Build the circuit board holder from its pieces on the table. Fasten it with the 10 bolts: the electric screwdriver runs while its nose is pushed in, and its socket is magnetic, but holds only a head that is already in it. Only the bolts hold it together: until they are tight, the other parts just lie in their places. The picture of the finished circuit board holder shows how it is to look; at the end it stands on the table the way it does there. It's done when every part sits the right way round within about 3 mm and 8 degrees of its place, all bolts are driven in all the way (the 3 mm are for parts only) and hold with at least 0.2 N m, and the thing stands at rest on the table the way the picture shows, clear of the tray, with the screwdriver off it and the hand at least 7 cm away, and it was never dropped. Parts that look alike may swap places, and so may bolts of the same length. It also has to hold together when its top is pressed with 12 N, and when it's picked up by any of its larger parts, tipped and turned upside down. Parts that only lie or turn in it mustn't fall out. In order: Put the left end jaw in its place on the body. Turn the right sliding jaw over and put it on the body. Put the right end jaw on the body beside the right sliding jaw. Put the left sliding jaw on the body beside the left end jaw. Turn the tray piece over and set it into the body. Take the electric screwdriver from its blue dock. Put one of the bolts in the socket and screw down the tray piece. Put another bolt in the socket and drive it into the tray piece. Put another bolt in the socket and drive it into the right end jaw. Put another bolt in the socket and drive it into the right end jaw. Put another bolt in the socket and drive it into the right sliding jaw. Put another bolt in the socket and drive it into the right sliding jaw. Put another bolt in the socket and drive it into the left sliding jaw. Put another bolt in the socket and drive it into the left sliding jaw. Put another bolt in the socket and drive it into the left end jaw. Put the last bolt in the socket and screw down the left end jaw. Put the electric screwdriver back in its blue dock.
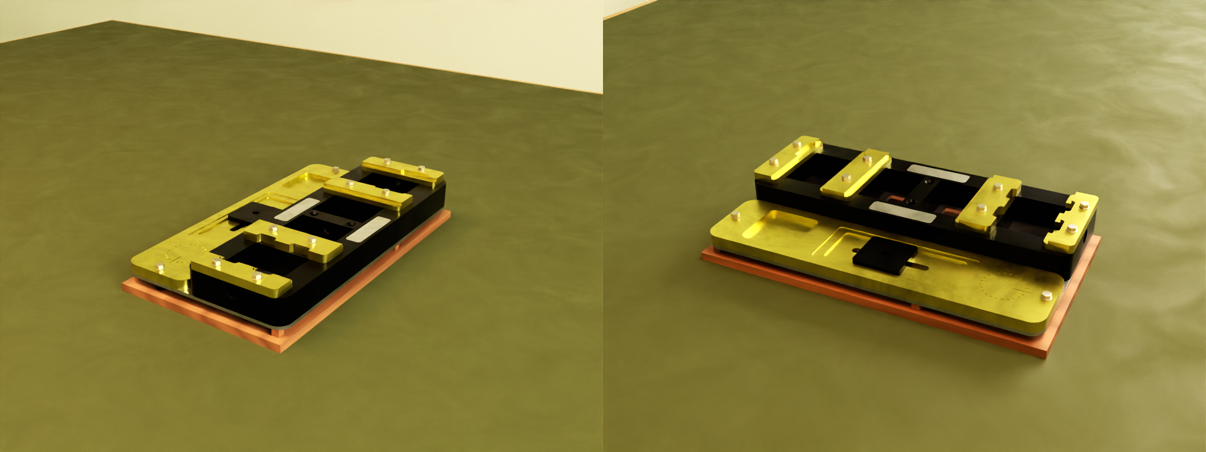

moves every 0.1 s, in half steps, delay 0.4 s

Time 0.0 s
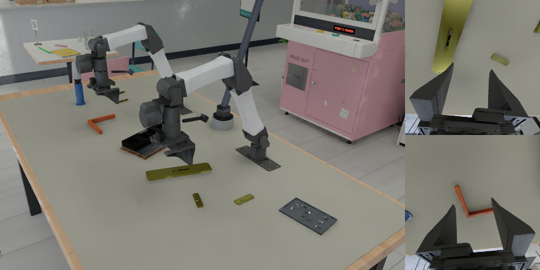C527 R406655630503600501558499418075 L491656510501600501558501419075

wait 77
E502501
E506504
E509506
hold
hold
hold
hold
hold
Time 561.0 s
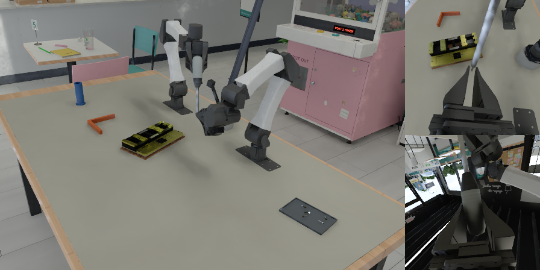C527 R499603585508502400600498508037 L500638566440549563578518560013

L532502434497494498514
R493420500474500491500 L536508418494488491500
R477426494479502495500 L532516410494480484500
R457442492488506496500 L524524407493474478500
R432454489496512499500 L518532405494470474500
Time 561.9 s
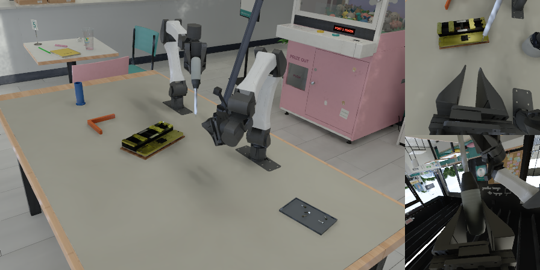C527 R494606584506508401600500506037 L508642543437559551569513571027

R419474514506514495500 L537536413495466472500
R429470513503512495500 L543534415496466475500
R444462507498510496500 L549532417496466475500
R456456500492508497500 L554530421499466474500
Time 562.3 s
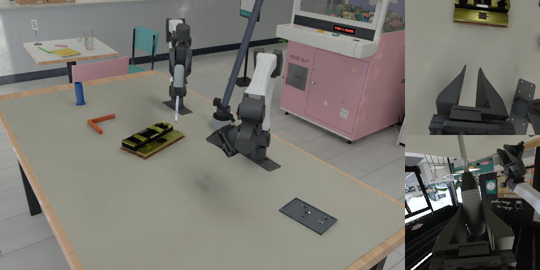C527 R476614585496529404600502496037 L512649527439571536554504584027

R467454494486506500500 L561528421499464474500
R478458489 L567528423499464474500
R484460484476502503500 L570528425499464474500
R490466483 L574528427500464476500
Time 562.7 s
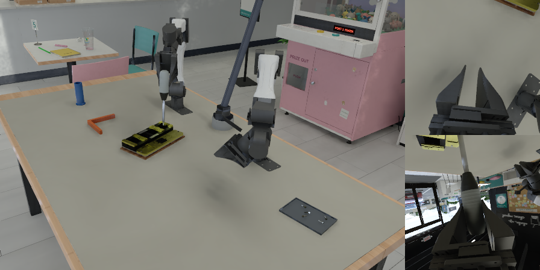C527 R464621591490546412599499488037 L520655513445581522535498594027

R493462485 L579526431499464477500
L585524435499462477500
R497442480475500504500 L586522441500462476500
R495440479 L589522443502462477500
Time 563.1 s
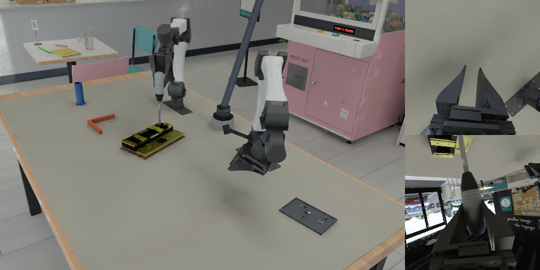C527 R460624593488548413599498486037 L532660500455589511513494599027

L593522448502462477500
L597520456502462477500
L600518463501462478500
L602518467501462478500
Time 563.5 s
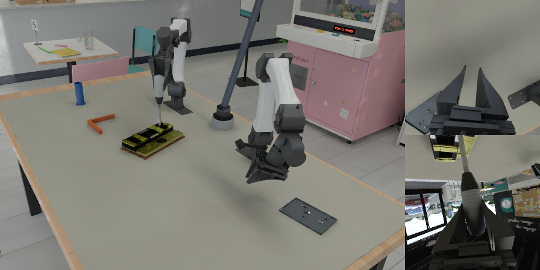C527 R460626593488550414599498485037 L547664490467594502489494599027

L605520469501462478500
L606518472502462480500
L597514478501466481500
L582510485502472484500
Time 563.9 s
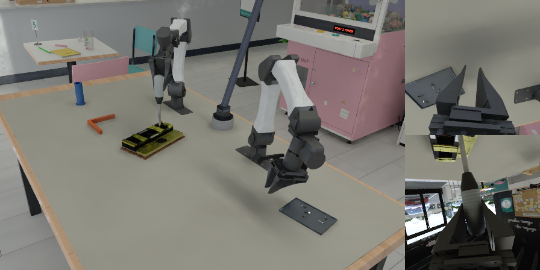C527 R460626593488550414599498485037 L564668483480598497465495594027

L566508490502478487500
L556506491501480488500
L540506492
L525504493499492494500
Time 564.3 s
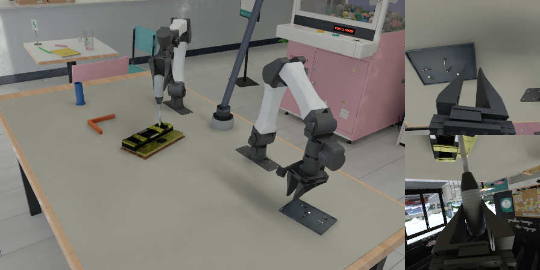C527 R460626593488550414599498485037 L582671479493600496445500584027

hold
hold
hold
hold
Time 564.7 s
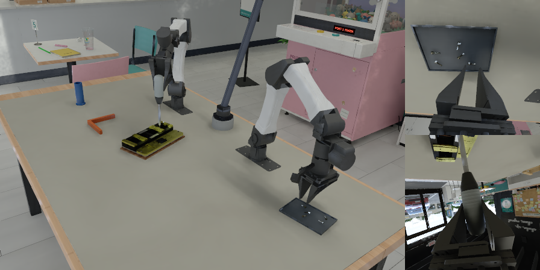C527 R460626593488550414599498485037 L590672479499600497437502578027

hold
hold
hold
hold
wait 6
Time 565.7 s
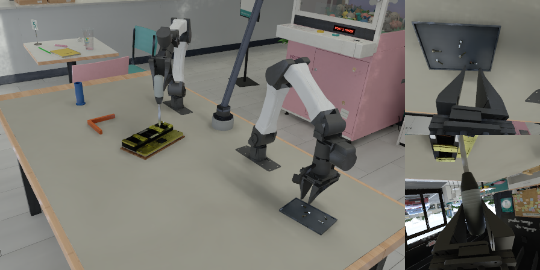C527 R460626593488550414599498485037 L590672479499600497437502577027

hold
hold
hold
hold
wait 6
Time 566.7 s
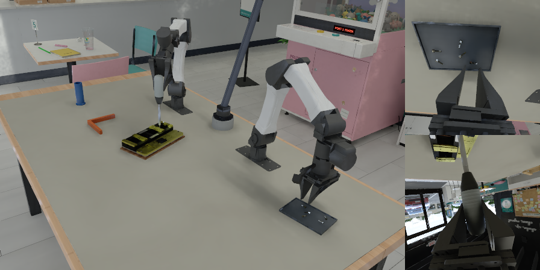C527 R460626593488550414599498485037 L590672479499600497437502577027

hold
hold
hold
hold
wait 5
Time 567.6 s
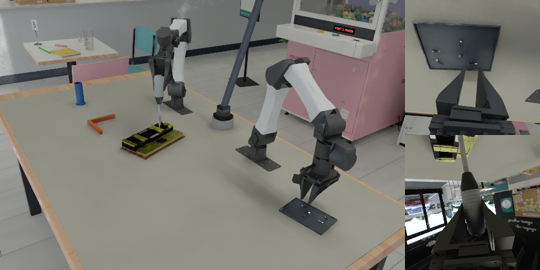C527 R460626593488550414599498485037 L590672479499600497437502577027

hold
hold
hold
hold
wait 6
